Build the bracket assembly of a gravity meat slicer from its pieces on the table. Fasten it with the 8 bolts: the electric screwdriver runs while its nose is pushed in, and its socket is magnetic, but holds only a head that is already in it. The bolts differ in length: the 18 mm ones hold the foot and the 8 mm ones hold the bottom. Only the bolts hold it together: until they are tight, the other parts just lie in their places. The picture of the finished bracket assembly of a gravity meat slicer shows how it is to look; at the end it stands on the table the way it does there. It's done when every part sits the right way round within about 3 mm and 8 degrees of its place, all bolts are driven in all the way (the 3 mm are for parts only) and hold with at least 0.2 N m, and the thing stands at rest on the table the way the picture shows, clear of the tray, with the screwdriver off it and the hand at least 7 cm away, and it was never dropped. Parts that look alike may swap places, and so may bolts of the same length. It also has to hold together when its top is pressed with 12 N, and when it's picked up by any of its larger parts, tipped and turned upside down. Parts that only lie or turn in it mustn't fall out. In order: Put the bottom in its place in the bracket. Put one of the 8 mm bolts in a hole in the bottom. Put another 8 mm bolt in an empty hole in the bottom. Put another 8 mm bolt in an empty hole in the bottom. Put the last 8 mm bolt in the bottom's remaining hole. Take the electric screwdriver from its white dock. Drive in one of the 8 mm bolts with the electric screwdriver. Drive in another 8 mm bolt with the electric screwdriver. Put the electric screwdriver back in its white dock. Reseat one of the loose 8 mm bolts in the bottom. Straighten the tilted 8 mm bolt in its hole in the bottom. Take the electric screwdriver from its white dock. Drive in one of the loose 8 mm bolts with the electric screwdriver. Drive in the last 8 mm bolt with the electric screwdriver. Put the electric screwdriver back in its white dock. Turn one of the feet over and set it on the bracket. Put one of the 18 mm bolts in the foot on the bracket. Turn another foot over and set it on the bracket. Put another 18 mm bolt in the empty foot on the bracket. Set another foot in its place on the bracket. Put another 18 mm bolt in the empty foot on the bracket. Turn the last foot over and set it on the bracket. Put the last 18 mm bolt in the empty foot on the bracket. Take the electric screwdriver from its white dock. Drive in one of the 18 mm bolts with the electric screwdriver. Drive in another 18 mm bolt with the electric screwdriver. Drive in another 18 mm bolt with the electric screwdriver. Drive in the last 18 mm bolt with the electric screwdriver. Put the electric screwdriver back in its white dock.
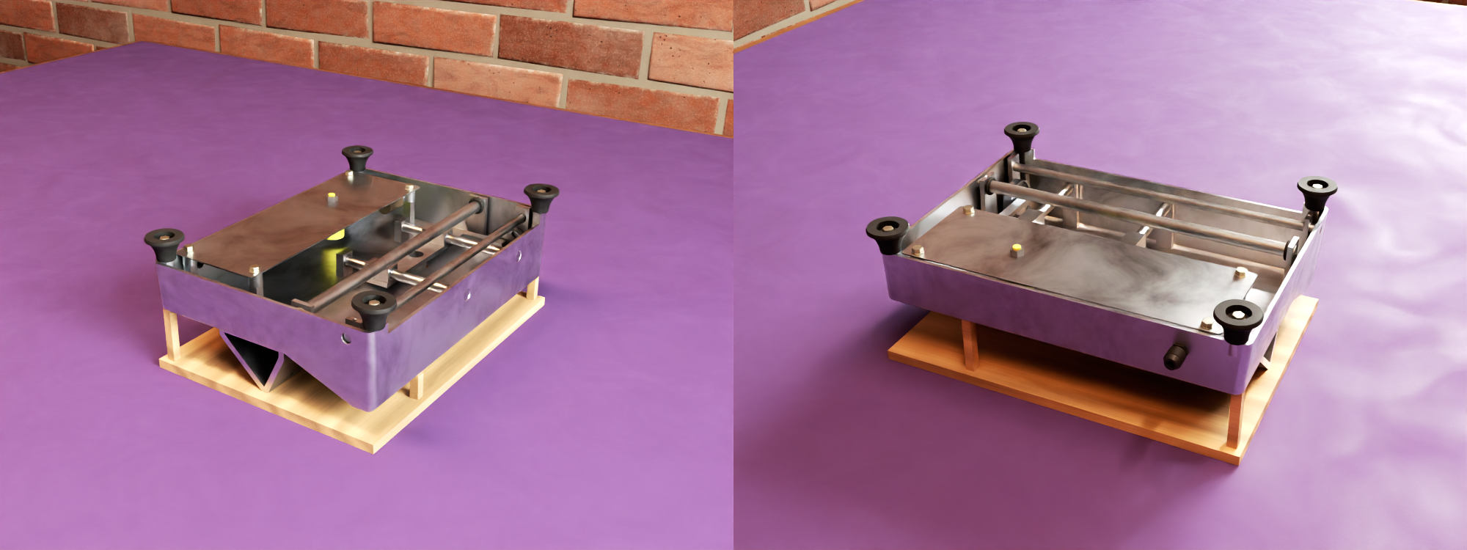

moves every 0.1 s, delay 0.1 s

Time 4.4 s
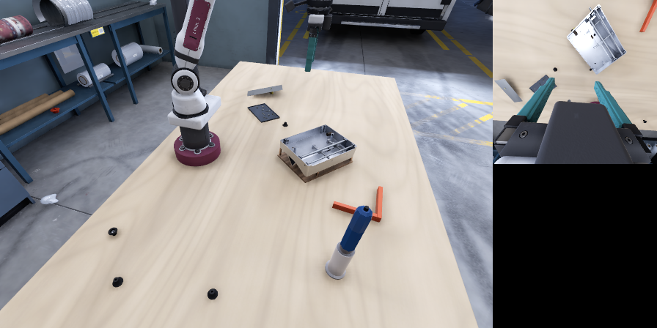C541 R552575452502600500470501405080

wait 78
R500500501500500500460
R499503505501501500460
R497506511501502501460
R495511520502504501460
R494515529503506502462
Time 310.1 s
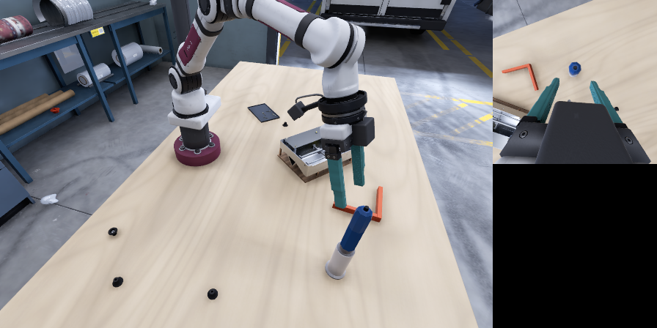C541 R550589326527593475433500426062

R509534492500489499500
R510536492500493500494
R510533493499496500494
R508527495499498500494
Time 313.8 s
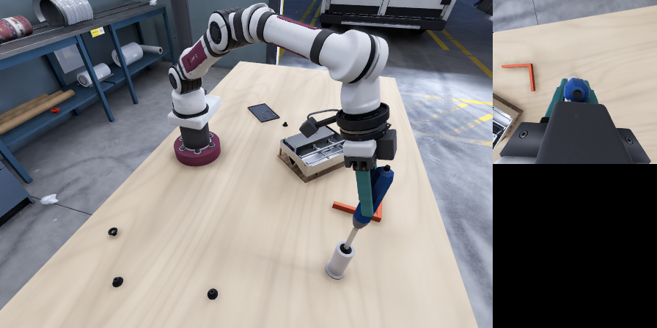C541 R557588320531593480446500416030

R500490499
R500492499
R500493499
hold
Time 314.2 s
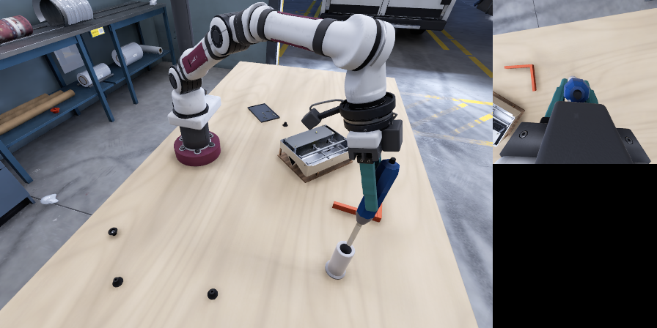C541 R557585320531593480446500416030

hold
hold
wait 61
R499496501
R498490504
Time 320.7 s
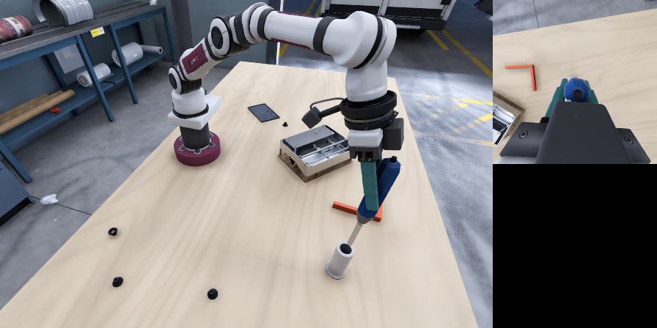C541 R557584319531593480446500416030

R497488513
R496492525500502500500
R495498538501503500500
R493501549501503501500
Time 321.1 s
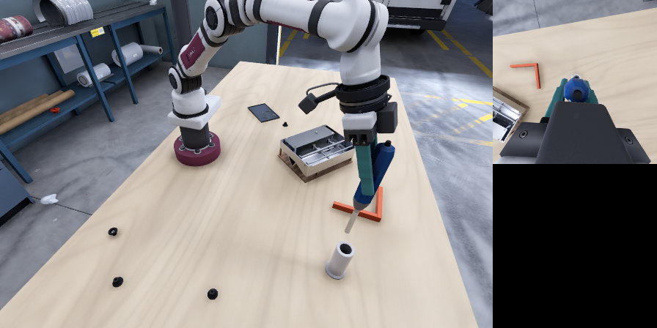C541 R556581327532592479444500417030

R492503554501504501500
R493504557501504501500
R494505558502504501500
R494506558502504501500
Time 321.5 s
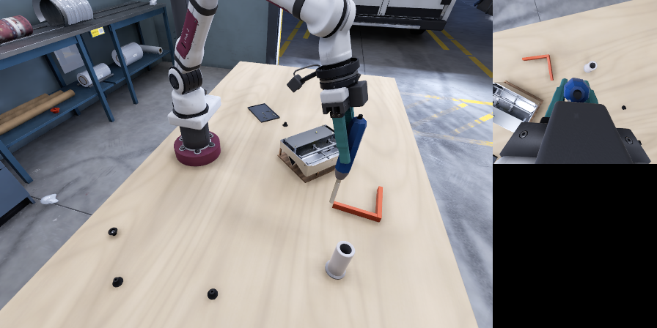C541 R553583349530592477440500420030

R494506558501504501500
R495505556501504501500
R495505555501504501500
R495506556502504500500
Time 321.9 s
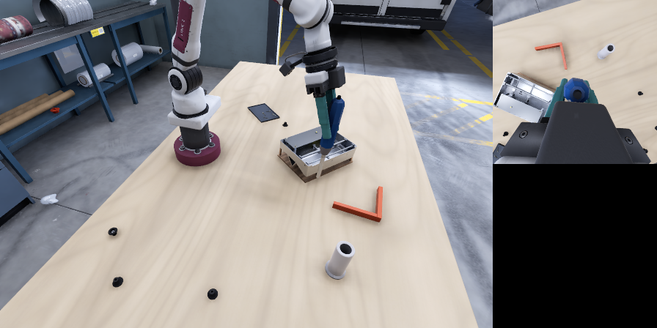C541 R551585373529593475435500424029

R495507556502504500500
R495507556501504501500
R495506553501504501500
R494504548501504500500
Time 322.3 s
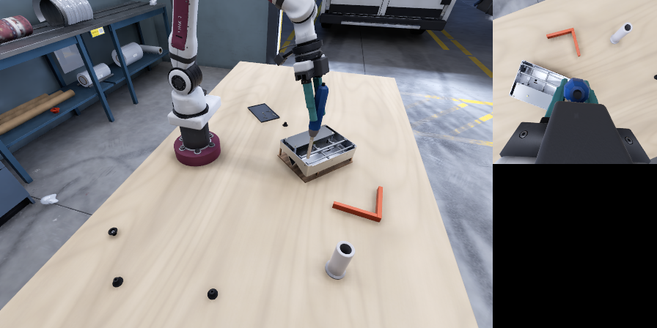C541 R549589399527593473430500429029

R495503540
R497502530501502501500
R498501521
R498500515501501500500
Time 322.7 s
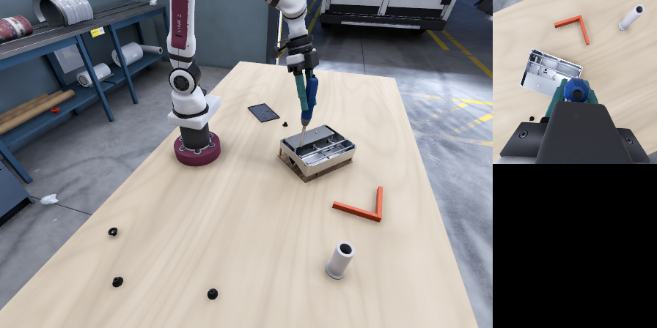C541 R547590411526593473427500431029

R499500512
R499499508
R500500506
R500500504
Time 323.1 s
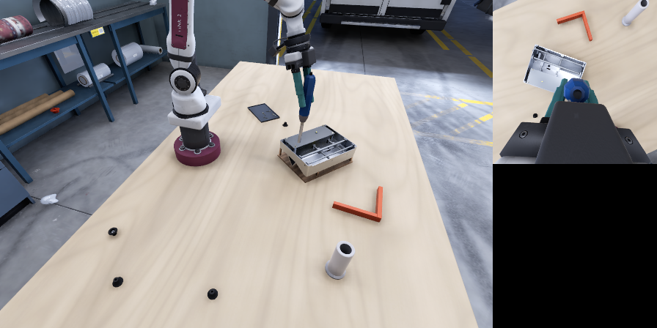C541 R546590416526593474427501431029

R500501502500501500500
hold
R500501500
hold
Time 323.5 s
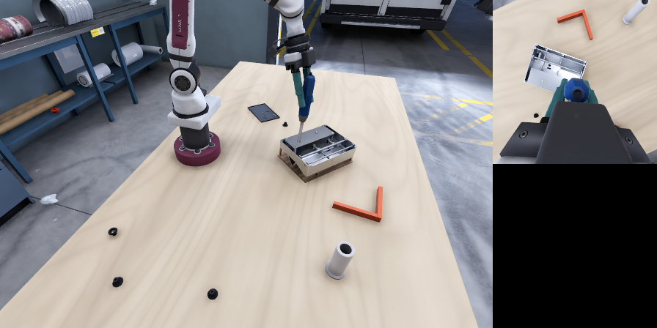C541 R546591417526593474427501432029

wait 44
R499500500
R498503501
R498505502
R498505503
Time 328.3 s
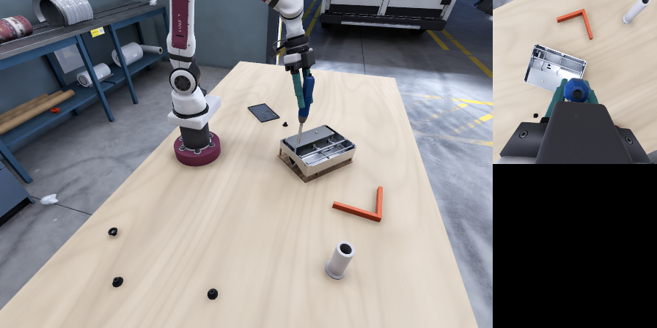C541 R546592417526593474427501432029

R497504502
R497504502
R498503501
R499502501
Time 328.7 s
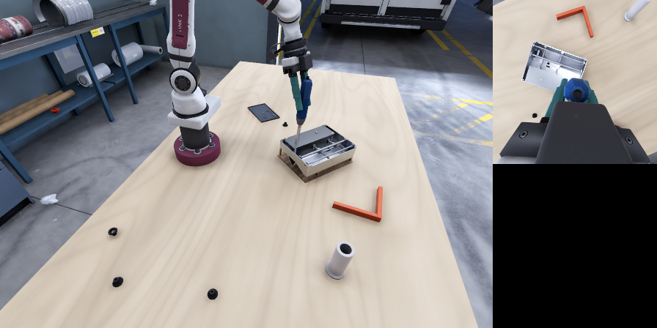C541 R545594418526593474427501432029

hold
hold
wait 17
R500500500
R500501500
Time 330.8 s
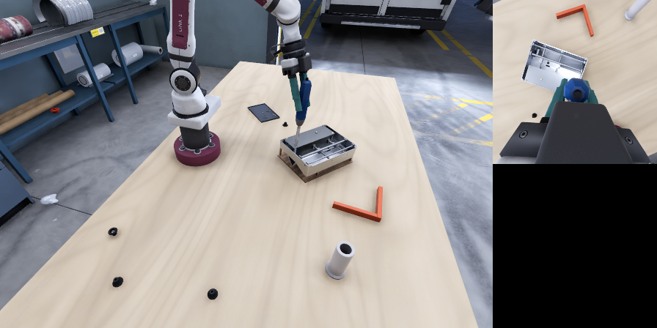C541 R545595418526593474427501432029

hold
R500500500
R500501500
hold
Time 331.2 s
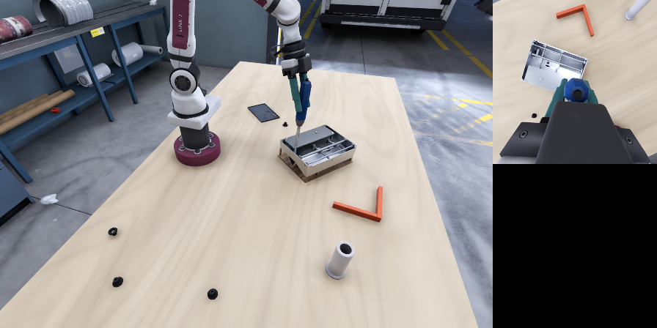C541 R545595418526593474427501432029

R500500500
hold
hold
hold
hold
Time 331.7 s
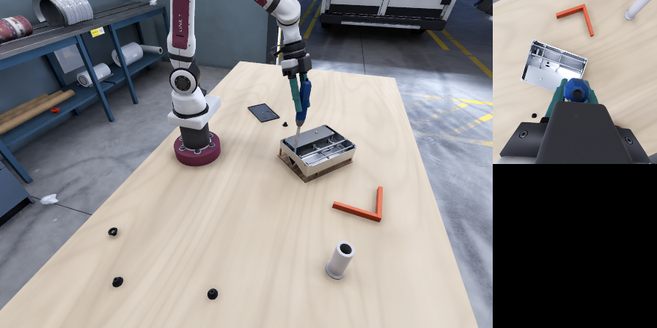C541 R545595418526593474427501432029

hold
hold
hold
hold
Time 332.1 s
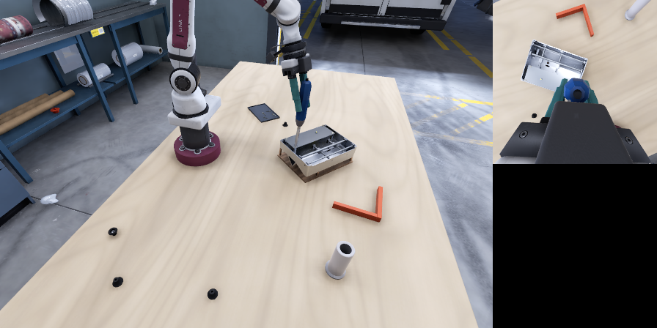C541 R545595418526593474427501432029

hold
hold
hold
hold
hold
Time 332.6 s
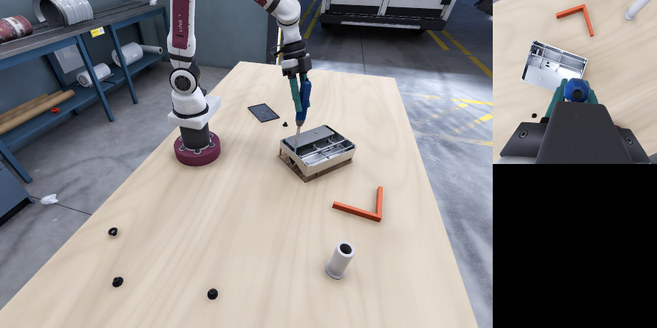C541 R545595418526593474427501432029

hold
hold
hold
hold
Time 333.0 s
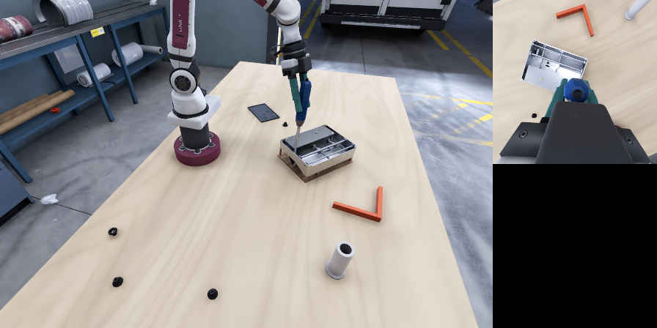C541 R545595418526593474427501432029

hold
hold
hold
R500500500500504500500
R499500500500511500500
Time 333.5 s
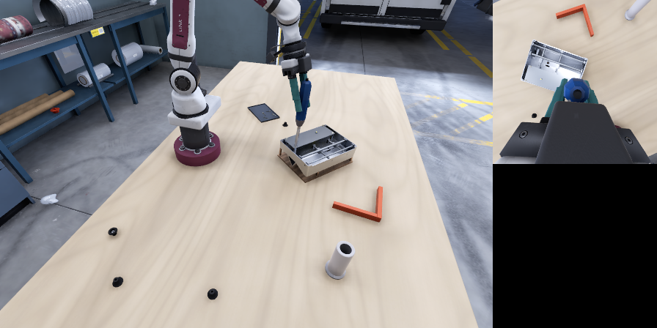C541 R545595418526593473426501432029

R499500500500516500500
R500500500501517500500
R500500500501517500500
R499500500500518500500
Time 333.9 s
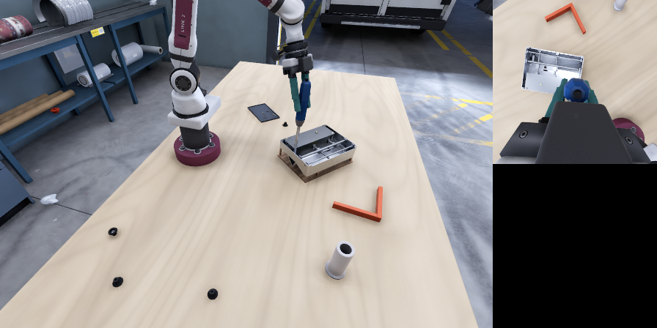C541 R545596417519593469413501451029

R499499500500518500500
R499500500501517500500
R499500500500517500500
R499501500500517500500
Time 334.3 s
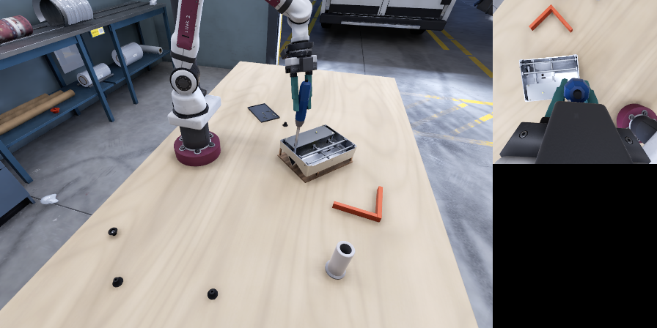C541 R544596417510593465403501474029

R499501500501517500500
R499501500501517500500
R499500501500518500500
R499500501500518500500
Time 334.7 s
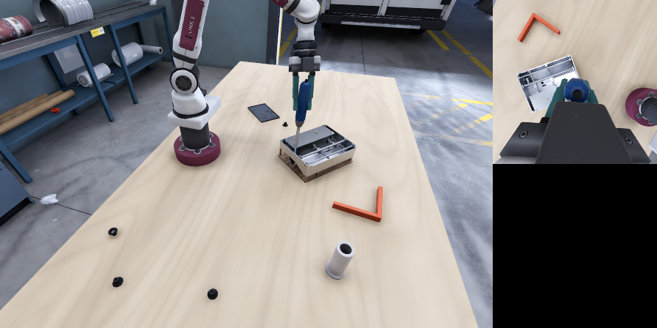C541 R544596417501593463400501500029

R499501500501517500500
R499500500501517500500
R499500500501517500500
R499501501500517500500
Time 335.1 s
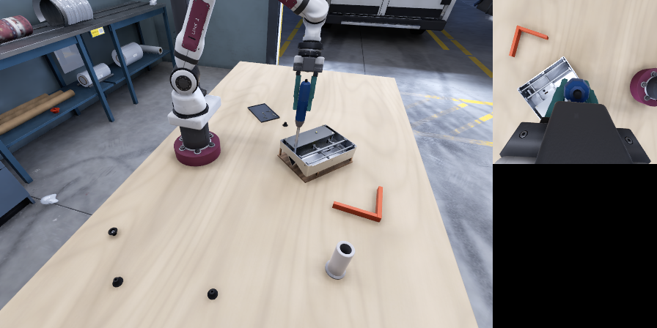C541 R543596417493593464403501522029

R500500501500513500500
hold
hold
hold
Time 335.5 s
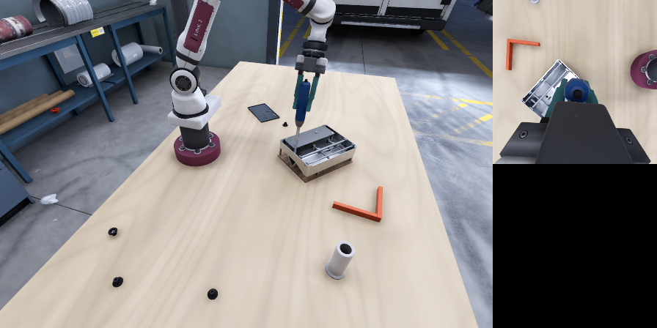C541 R543596417486593466408501539029

hold
hold
hold
hold
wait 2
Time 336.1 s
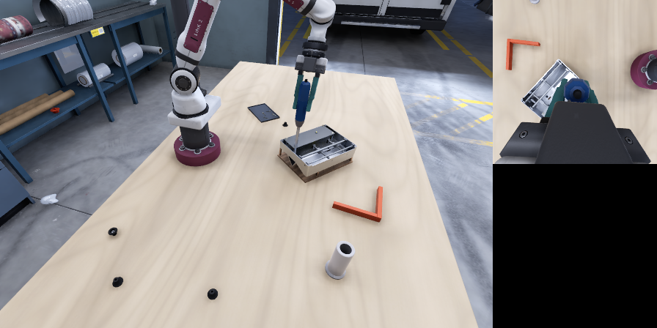C541 R543596417486593466408501539029

hold
hold
hold
hold
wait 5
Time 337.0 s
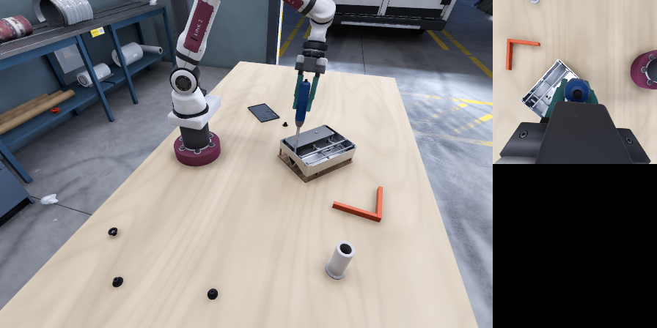C541 R543596417486593466408501539029

hold
hold
hold
hold
hold
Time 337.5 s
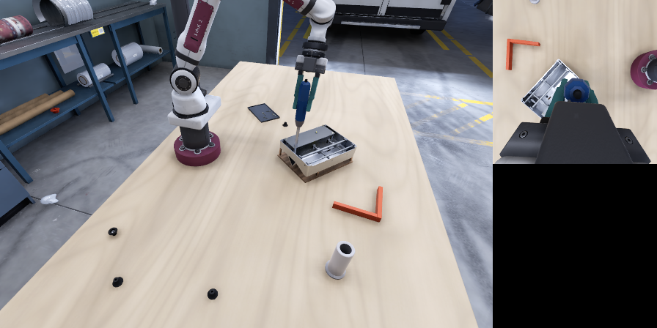C541 R543596417486593466408501539029

hold
R500501500
R500503500
R500504500
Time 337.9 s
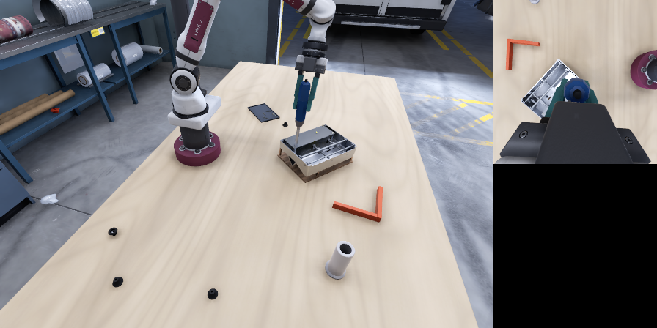C541 R543596417486593466408501539029

hold
R500503500
R500504500
hold
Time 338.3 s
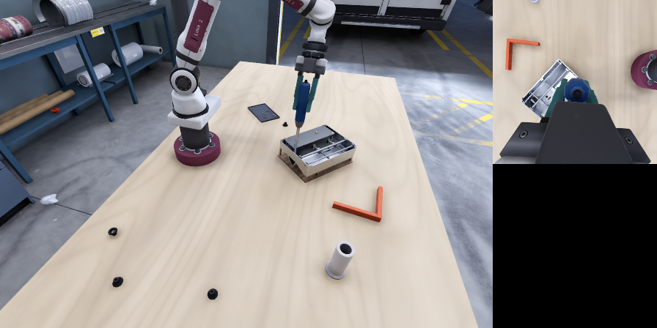C541 R543597417486593466408501539029

R500503500
R500503500
hold
R500503500
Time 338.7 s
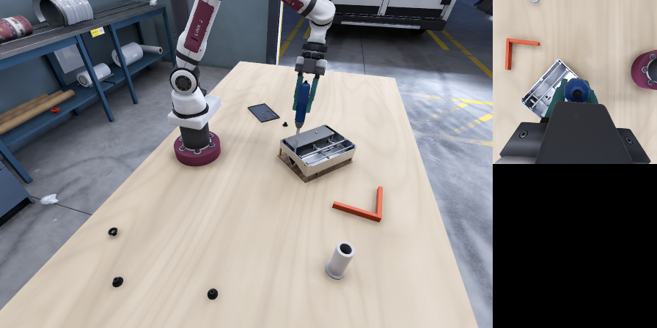C541 R543597417486593466408501539029

hold
R500503500
hold
hold
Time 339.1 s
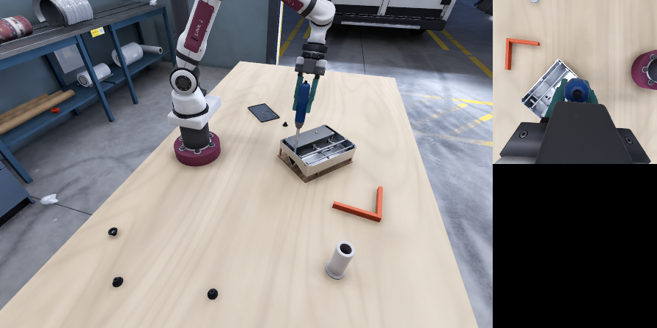C541 R543597417486593466408501539029

hold
hold
hold
hold
